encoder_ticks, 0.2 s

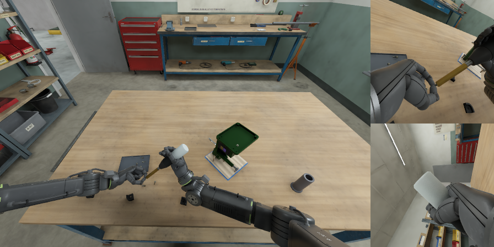R joints 29 19 -77 84 54 54 104, 444 73 236, -4 65 76, 99 11 -4, 0, tips 15 44 98, 17 47 105, 4 36 100, -10 42 104, -24 55 93. L joints 61 67 -110 106 13 9 128, 410 165 85, -19 -86 -47, -96 7 27, 0, tips 15 -34 90, 16 -46 91, 6 -38 54, -9 -36 48, -19 -35 44. Torso joints 757. Base. Camera 136 2 672, 72 0 -69, 0 -100 0
2378,2269,1173,3001,2657,2665,3227,0,15,44,98,17,47,105,4,36,100,-10,42,104,-24,55,93,2746,2813,802,3257,2199,2153,3504,0,15,-34,90,16,-46,91,6,-38,54,-9,-36,48,-19,-35,44,757,0,0,2048

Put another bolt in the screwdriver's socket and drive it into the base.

2378,2269,1174,3004,2658,2663,3225,0,23,72,75,16,18,88,4,36,100,-10,42,104,-23,54,92,2742,2813,805,3261,2200,2150,3502,0,15,-36,89,16,-44,90,6,-38,54,-9,-36,48,-18,-35,44,757,0,0,2048
